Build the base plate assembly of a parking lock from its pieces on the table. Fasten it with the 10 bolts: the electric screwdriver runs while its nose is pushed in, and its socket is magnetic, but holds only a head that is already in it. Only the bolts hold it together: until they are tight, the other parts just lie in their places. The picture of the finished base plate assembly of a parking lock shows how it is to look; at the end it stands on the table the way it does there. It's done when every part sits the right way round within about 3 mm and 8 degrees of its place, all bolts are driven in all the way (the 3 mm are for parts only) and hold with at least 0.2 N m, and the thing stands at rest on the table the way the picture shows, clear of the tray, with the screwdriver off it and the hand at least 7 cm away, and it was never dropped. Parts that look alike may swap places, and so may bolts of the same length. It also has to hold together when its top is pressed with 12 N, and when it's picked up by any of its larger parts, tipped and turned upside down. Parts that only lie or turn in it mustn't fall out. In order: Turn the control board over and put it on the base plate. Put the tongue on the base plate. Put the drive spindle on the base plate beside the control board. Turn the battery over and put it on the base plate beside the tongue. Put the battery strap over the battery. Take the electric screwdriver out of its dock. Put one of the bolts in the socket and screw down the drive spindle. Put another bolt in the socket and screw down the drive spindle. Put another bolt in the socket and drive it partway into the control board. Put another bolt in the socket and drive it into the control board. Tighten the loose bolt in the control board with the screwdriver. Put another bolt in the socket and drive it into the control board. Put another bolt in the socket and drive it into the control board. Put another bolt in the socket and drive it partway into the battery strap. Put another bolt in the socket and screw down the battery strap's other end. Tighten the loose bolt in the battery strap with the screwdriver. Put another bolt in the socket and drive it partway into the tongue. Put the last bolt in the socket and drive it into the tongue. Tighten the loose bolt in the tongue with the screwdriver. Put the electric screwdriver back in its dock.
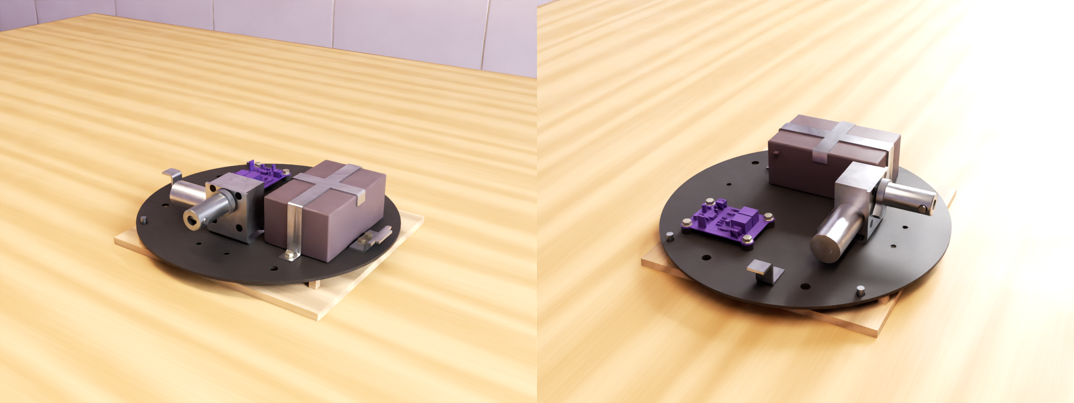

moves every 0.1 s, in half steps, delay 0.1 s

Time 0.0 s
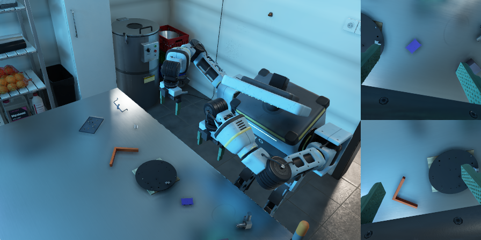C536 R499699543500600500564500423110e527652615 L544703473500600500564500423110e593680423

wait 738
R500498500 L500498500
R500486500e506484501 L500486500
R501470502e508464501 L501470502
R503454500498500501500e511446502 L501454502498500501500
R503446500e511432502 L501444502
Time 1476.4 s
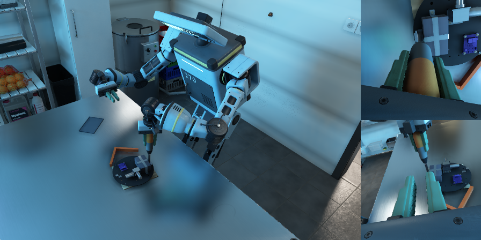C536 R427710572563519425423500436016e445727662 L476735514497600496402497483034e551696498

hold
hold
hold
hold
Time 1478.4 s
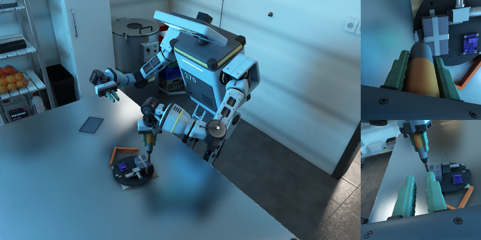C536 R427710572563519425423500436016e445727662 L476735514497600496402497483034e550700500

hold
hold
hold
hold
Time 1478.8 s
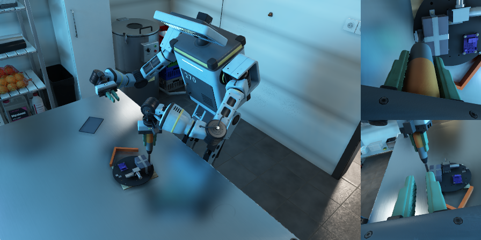C536 R427710572563519425423500436016e445727662 L476735514497600496402497483034e550700500

hold
hold
hold
hold
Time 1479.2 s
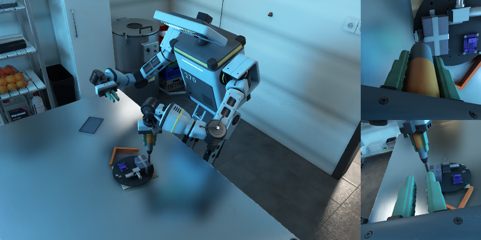C536 R427710572563519425423500436016e445727662 L476735514497600496402497483034e550700500

hold
hold
hold
hold
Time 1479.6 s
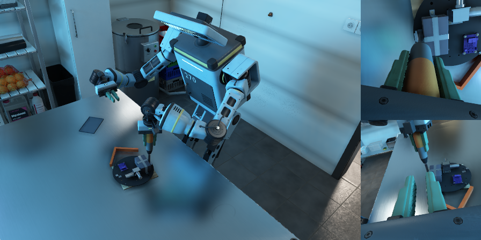C536 R427710572563519425423500436016e445727662 L476735514497600496402497483034e550700500

hold
hold
hold
hold
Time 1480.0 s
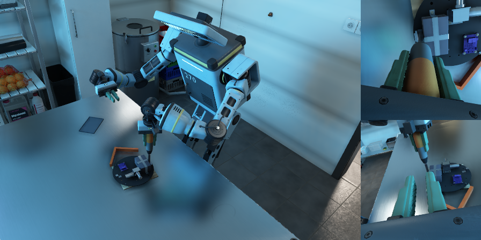C536 R427710572563519425423500436016e445727662 L476735514497600496402497483034e550700500

hold
hold
hold
hold
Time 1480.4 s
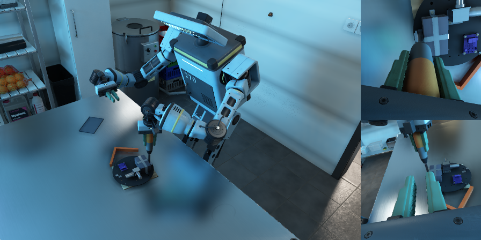C536 R427710572563519425423500436016e445727662 L476735514497600496402497483034e550700500

hold
hold
hold
hold
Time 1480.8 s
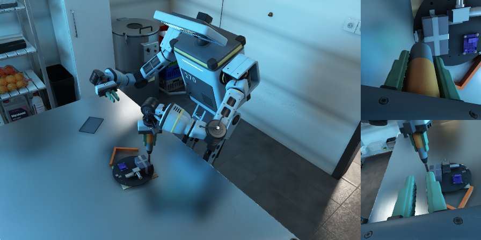C536 R427710572563519425423500436016e445727662 L476735514497600496402497483034e550700500

hold
hold
hold
hold
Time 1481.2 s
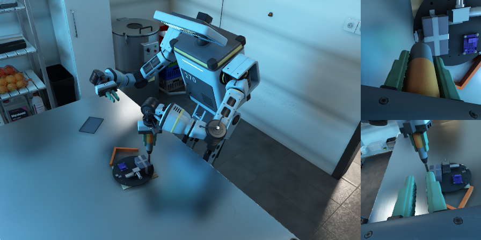C536 R427710572563519425423500436016e445727662 L476735514497600496402497483034e550700500

hold
hold
hold
hold
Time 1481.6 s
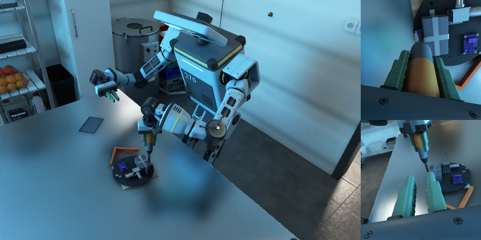C536 R427710572563519425423500436016e445727662 L476735514497600496402497483034e550700500

hold
hold
hold
hold
